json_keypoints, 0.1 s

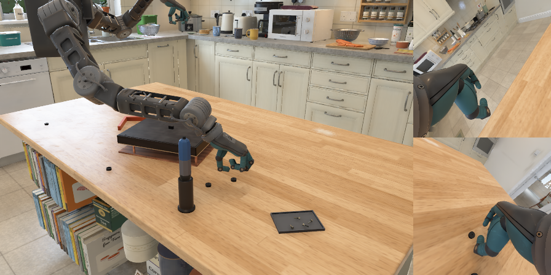R 570 -686 34, 3 -1 -100, 96 -27 4, 15, tips 18 26 107, 17 68 108, 7 44 74, -10 41 66. L 510 331 389, 0 0 -100, -99 -17 0, 16, tips 17 -25 107, 17 -69 107, 6 -43 74, -10 -41 66. Base. Camera 341 -1560 521, 15 91 -38, 99 -17 -1
{"right": {"points": [566.1, -684.9, 153.6, 553.5, -681.0, 33.0, 587.1, -690.6, 34.3], "thumb": [17.7, 25.9, 106.5], "index": [17.4, 68.2, 107.6], "middle": [6.6, 43.6, 74.2], "ring": [-9.9, 40.5, 65.7]}, "left": {"points": [509.5, 331.0, 508.6, 492.0, 328.3, 388.6, 527.1, 334.4, 388.6], "thumb": [17.2, -25.2, 106.5], "index": [17.1, -68.6, 107.5], "middle": [6.3, -43.2, 74.5], "ring": [-9.6, -40.7, 66.2]}, "base": [0.0, 0.0, 0.000]}

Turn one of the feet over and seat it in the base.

{"right": {"points": [565.5, -683.5, 150.2, 553.0, -680.3, 29.6, 586.5, -689.8, 30.9], "thumb": [17.6, 26.5, 106.6], "index": [17.4, 67.6, 107.6], "middle": [6.6, 43.7, 74.2], "ring": [-9.9, 40.5, 65.8]}, "left": {"points": [509.4, 331.1, 508.5, 491.8, 328.3, 388.5, 527.0, 334.4, 388.6], "thumb": [17.3, -25.2, 106.6], "index": [16.7, -68.5, 107.4], "middle": [6.3, -43.3, 73.8], "ring": [-9.6, -40.7, 66.3]}, "base": [-0.1, -0.1, 0.000]}
